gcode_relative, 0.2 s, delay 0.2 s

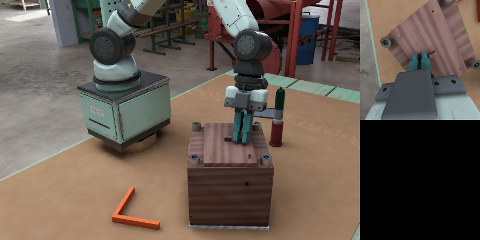R 509 -53 214, 7 -28 -96, -97 -26 0, 11. Camera 890 -694 634, -61 66 -45, 75 66 -4

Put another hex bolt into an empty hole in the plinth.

G91 G1 X-1.8 Y2.2 Z1.3 A-9.5 B-2.7 C0.2 S11.2
